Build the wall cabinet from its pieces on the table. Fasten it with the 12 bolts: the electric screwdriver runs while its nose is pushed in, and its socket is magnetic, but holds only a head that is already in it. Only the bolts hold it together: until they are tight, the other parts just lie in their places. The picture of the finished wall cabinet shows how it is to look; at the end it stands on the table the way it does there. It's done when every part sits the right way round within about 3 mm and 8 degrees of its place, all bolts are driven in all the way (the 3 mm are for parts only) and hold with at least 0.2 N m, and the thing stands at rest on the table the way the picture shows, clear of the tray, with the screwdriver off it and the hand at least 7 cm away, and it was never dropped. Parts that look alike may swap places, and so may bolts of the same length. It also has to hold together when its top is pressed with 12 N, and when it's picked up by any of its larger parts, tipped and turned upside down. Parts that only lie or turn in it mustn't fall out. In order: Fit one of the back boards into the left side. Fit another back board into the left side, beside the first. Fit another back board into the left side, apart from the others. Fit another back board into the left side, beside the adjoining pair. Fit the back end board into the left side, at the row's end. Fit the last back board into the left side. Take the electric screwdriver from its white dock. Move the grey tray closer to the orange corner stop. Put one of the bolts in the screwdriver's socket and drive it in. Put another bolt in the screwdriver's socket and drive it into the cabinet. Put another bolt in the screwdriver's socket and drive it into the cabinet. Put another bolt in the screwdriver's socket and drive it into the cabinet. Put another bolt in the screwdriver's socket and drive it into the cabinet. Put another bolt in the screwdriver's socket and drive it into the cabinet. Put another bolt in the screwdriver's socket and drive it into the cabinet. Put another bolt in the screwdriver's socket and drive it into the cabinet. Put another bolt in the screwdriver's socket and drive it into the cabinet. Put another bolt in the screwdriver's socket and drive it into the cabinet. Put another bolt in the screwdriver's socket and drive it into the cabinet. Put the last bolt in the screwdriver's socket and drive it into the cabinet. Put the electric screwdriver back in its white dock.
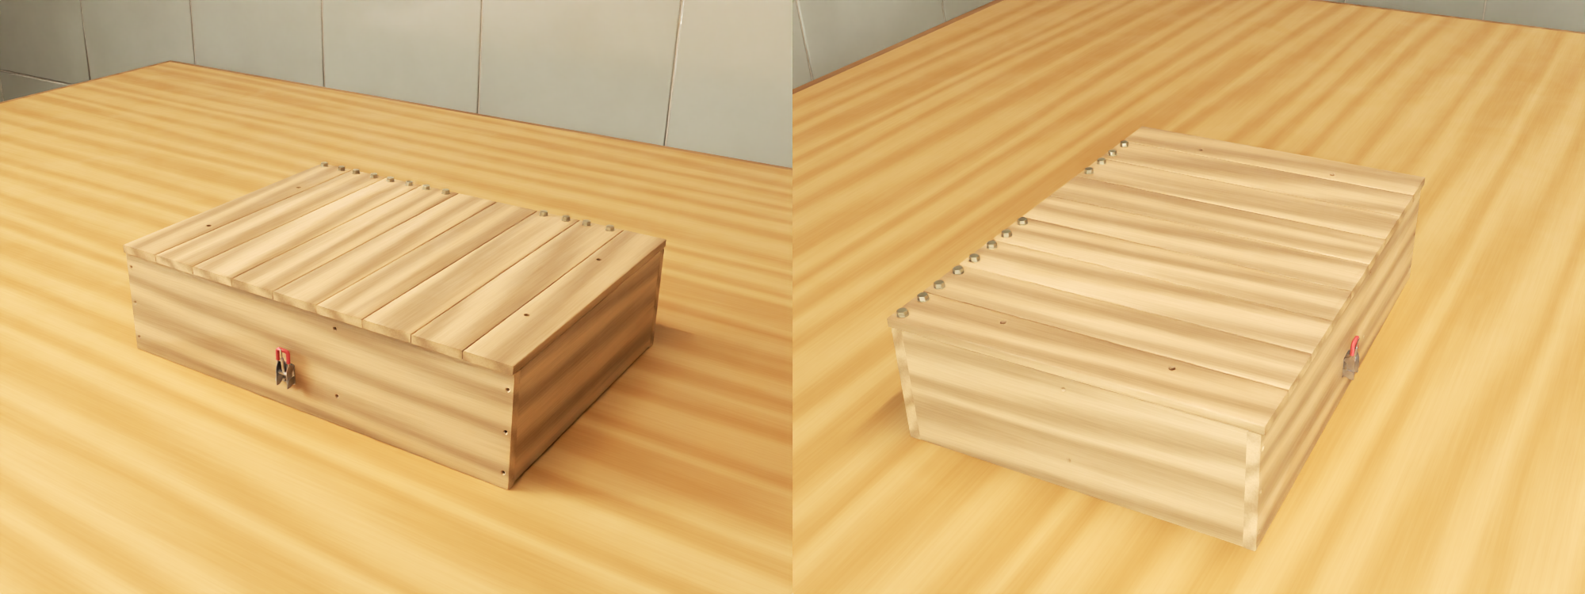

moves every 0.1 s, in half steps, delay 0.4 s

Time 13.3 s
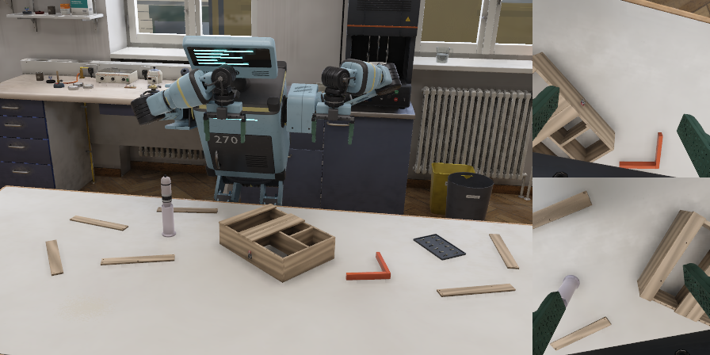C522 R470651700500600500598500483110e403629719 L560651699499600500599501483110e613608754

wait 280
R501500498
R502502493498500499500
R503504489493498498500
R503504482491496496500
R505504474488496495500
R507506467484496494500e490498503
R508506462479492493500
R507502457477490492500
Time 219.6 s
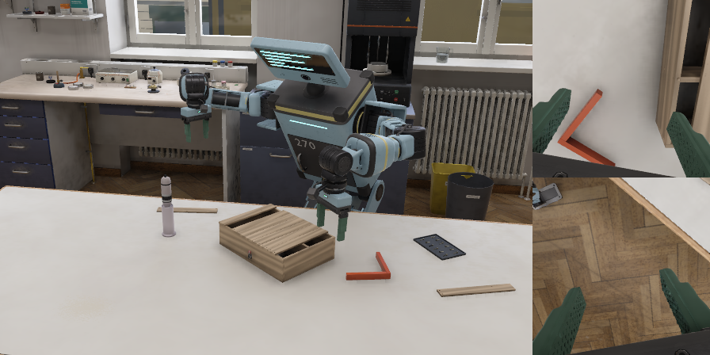C522 R439673772500600500424500435070e433647843 L553689606498600499455500589090e615636653

L601482474500514500500
L603484475499514498500
L605486475499514498500
L603486475502514499500
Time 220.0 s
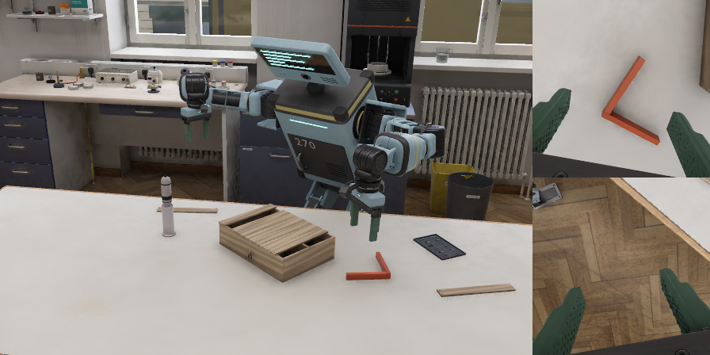C522 R439672772500600500424500435070e434646844 L575686600499600500465499594090e629636655

L601486474502514499500
L597486477499514498500
L592488479499512498500
L572492482499510498500
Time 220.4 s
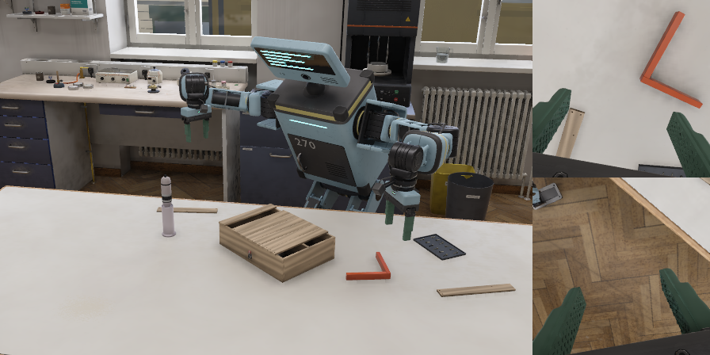C522 R438672772500600500424500435070e434646844 L597682595499600500475500597090e640637658

L544494486
L521496492500502500500
L505498496500502500500
hold
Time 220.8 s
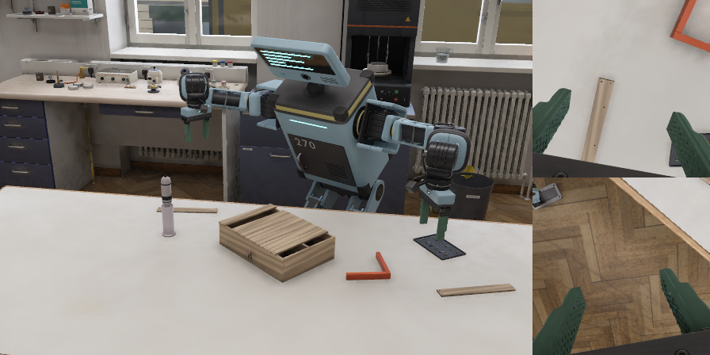C522 R439672772500600500424500435070e434646844 L619679589499600501485499599090e645637661

hold
hold
hold
L500500500
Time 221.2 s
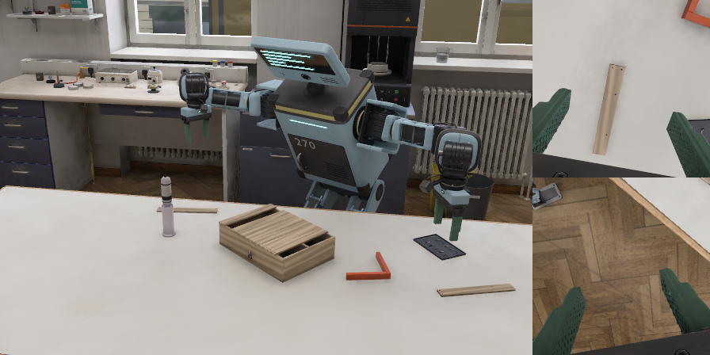C522 R438672772500600500424500435070e434646844 L625678587498600501488499599090e645637660

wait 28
L502504499
L506518500e507500502
L513540501500500500482
L521568500500498500500
L530594502
L532604504
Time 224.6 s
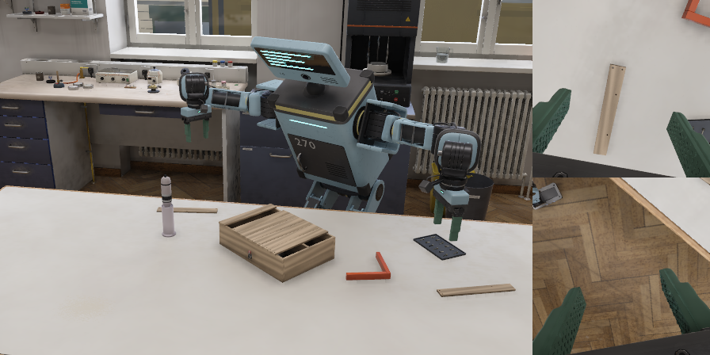C522 R438672772500600500424500435070e434646844 L625679587499600501489499599090e645637660

L532604504
L528598503500498500500
L523592500
L515580500
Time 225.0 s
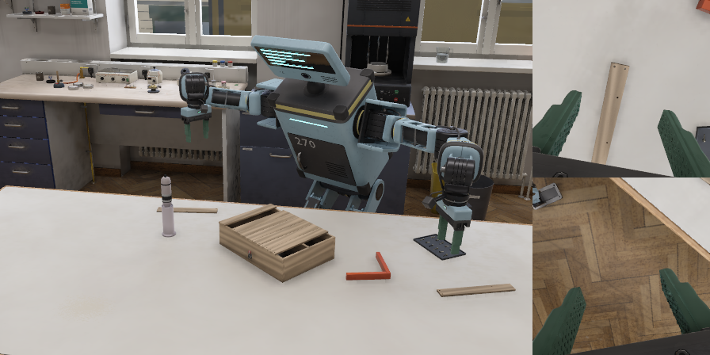C522 R438672772500600500424500435070e434645844 L629692587499600501488499599072e648641662

L506566500
L502544499
L502524499
L500510500
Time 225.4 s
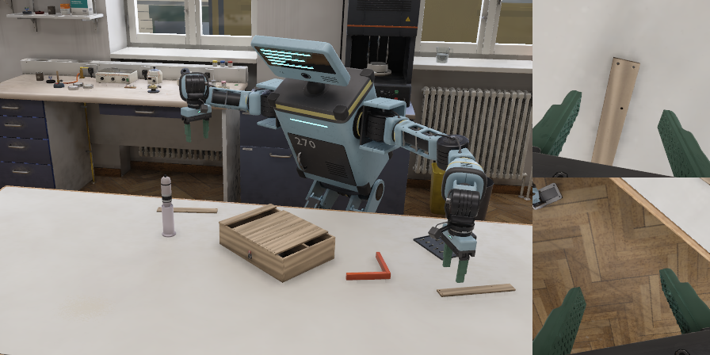C522 R439672772500600500424500435070e434645844 L635714588499600501487499599072e650648662

hold
hold
hold
hold
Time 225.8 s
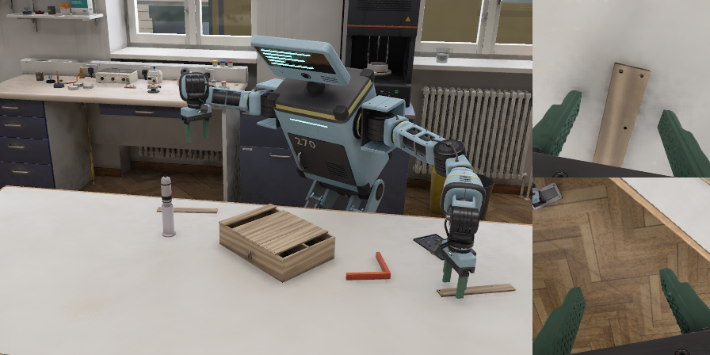C522 R438672772500600500424500435070e434645844 L636724588499600501487499599072e648652662

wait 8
L500500500500500500478
L498500501
L496498501
L498502501
L500508500
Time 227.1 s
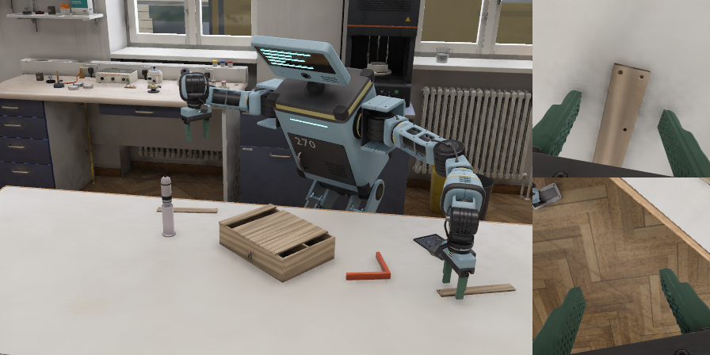C522 R438672772500600500424500435070e434645844 L636725588499600501487499599072e648652662

L500512500
L500510500
L500510500
L500512500
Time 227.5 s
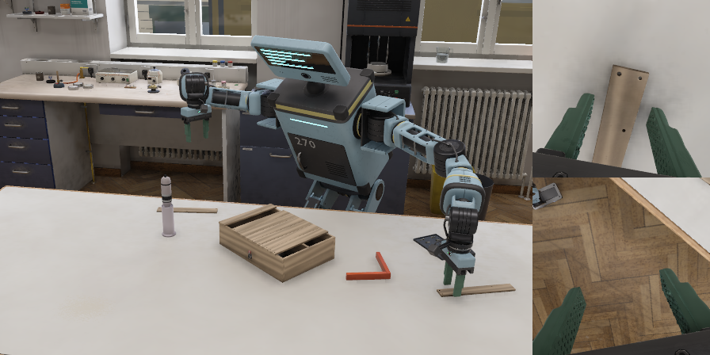C522 R438672772500600500424500435070e434645844 L636725588499600501487499599050e648652662

hold
L500500500
hold
hold
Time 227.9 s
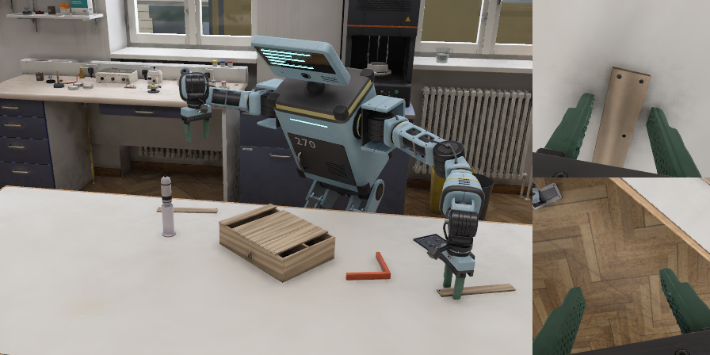C522 R438672772500600500424500435070e434645844 L636727588499600501487499599050e648653661

hold
hold
hold
hold
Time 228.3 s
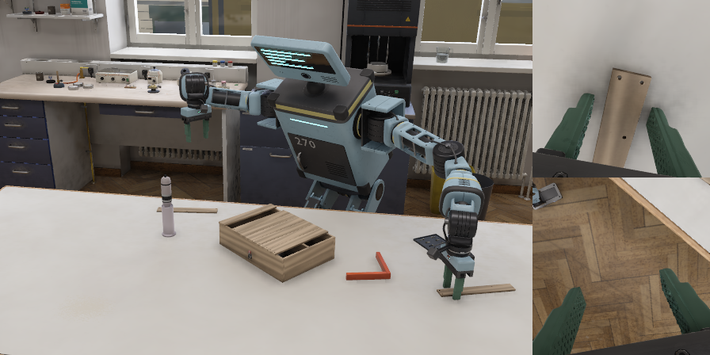C522 R439672772500600500424500435070e434645844 L636727588499600500487499599050e648653661

L500496500
L502494499500500500478
hold
hold
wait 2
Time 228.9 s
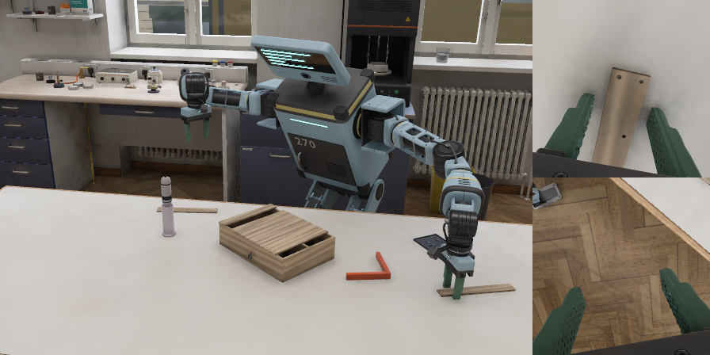C522 R438672772500600500424500435070e434645844 L636727588499600501487499599050e648653661

hold
L498500501500500500495
hold
L500500500
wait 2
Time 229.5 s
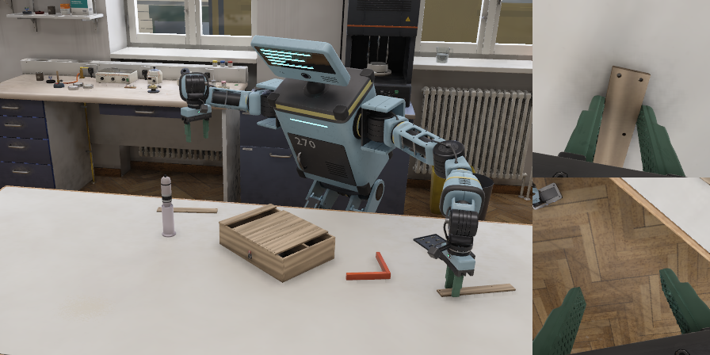C522 R439672772500600500424500435070e434645844 L636727588499600501486499599031e648653662

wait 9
L500490500
L500478500
L496458501500498500500
L488442501500494500500
L462444506500492500500
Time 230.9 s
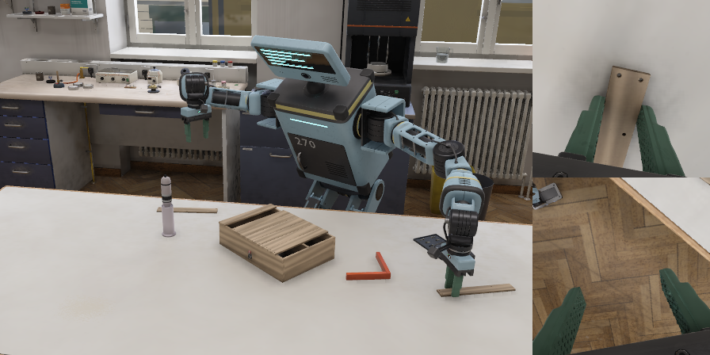C522 R438672772500600500424500435070e434645844 L636726588499600501487499599031e648653662

L435458512500490500500
L411472514500486500500
L397480518501486502500
L391484520500486500500
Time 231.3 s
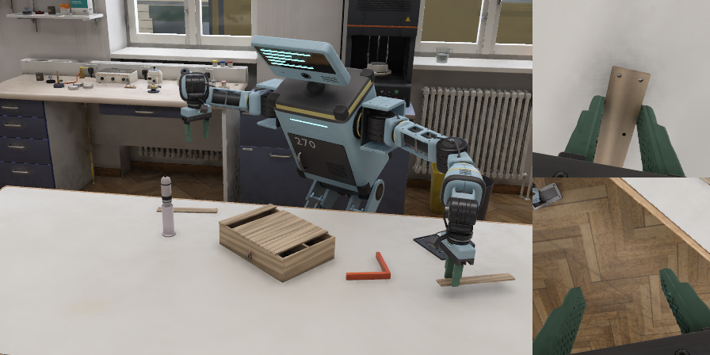C522 R439672772500600500424500435070e434645844 L634717588499600500484500599031e650650662

L390484522500486500500
L390482522501486502500e460486482
Re500500500 L392482522501486502500
L389484520500488500500e447490480
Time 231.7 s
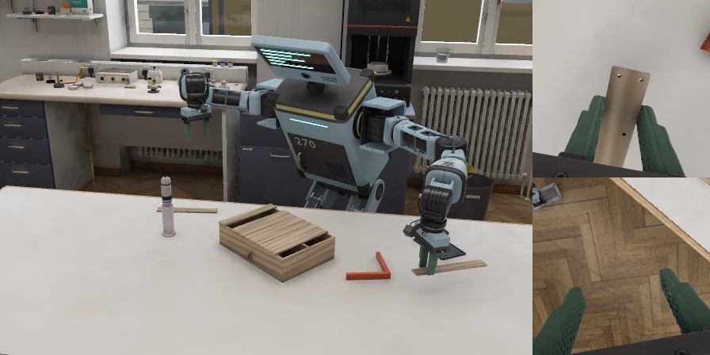C522 R438672772500600500424500435070e434645844 L614711592499600500474500597031e648648661

L389488520500488500500
L386480517501486502500
L387484521501486502500
L390486522500486500500
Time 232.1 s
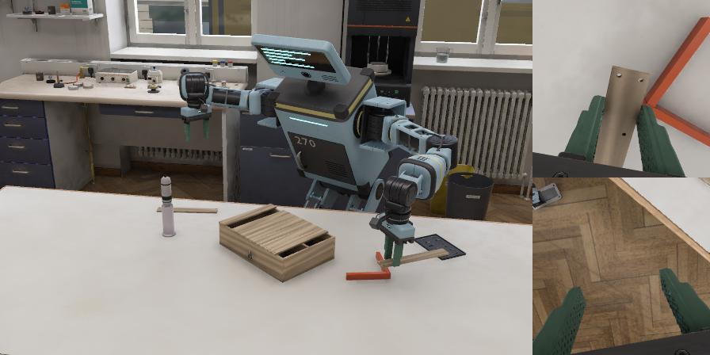C522 R439673772500600501424501435070e434644844 L590707597499600500464499593031e640646658

L390486522498486501500
L390484522498486501500e417488494
L390484522500488500500
L388482523501488502500
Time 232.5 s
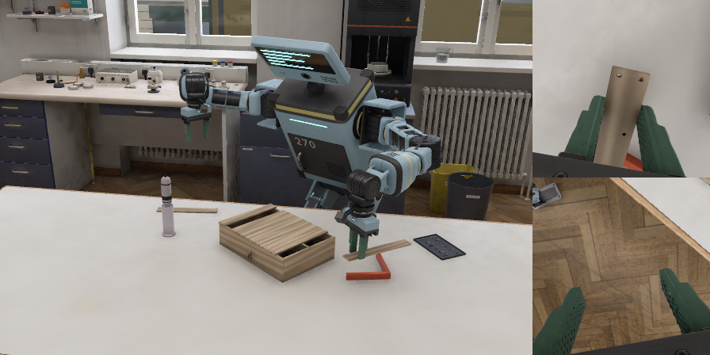C522 R438672772500600500424500435070e434645844 L566704601498600500455499589031e625644654

L392486522501486502500
L405488518498486501500
L419498516498488501500
L446512509500490500500
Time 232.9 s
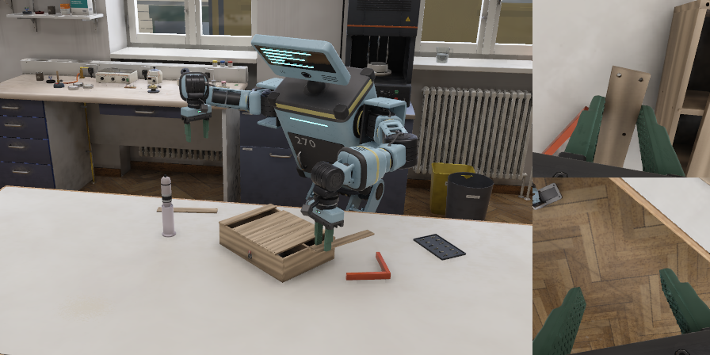C522 R439672772500600500424500435070e434645844 L542700606498600500446499584031e607642652

L474524503500492500500
L491526498
L498518499
L500510500
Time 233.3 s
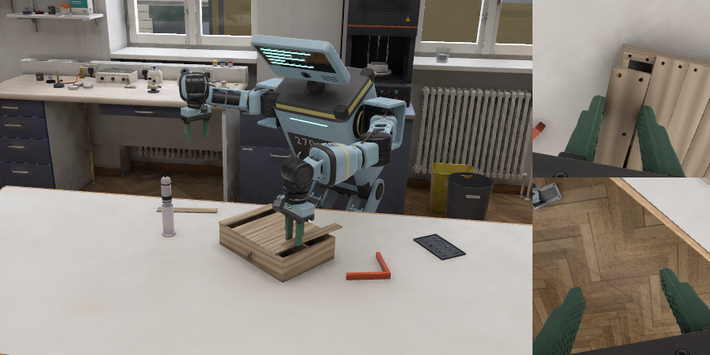C522 R438672772500600500424500435070e434645844 L524698610498600499439499579031e588642655

hold
hold
hold
hold
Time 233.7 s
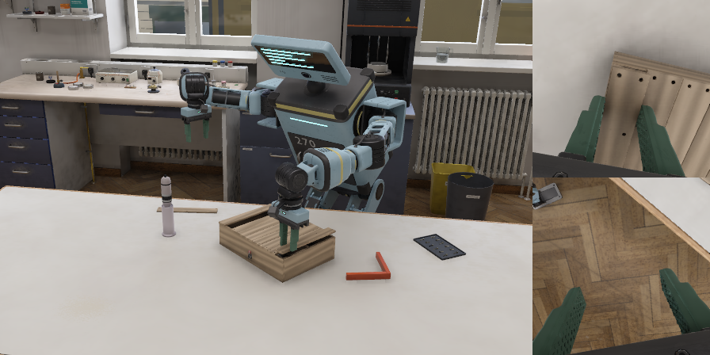C522 R439672772500600500424500435070e434645844 L520703610498600499436499577031e583645656

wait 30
L502502499
L503506497
L503510497
L500508500
L500508500
L500506500
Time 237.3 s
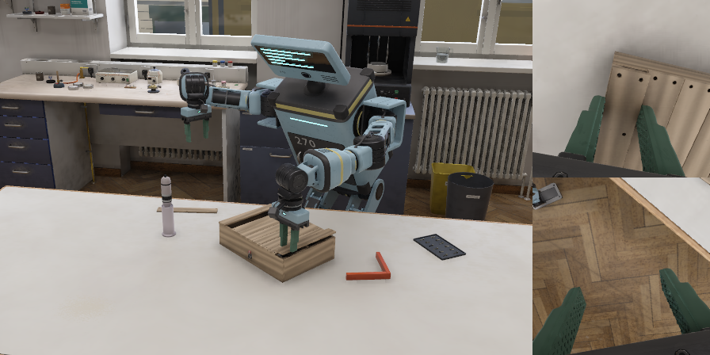C522 R438672772500600500424500435070e434645844 L520704610498600499436499577031e583645656

L500504500
L498502501
hold
L498500501500500500515
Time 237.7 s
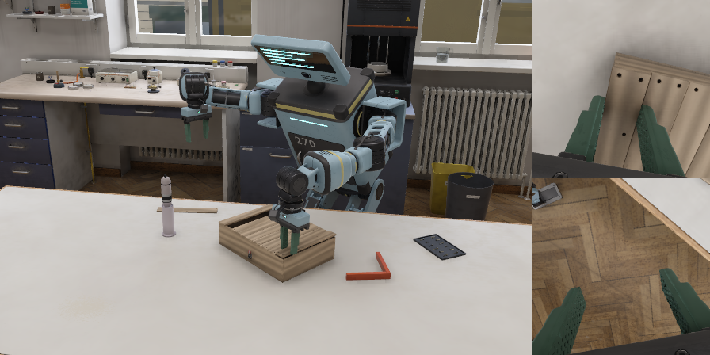C522 R438672772500600500424500435070e434645844 L521706610498600499436499577031e583646656

L500500500500500500513
hold
hold
hold
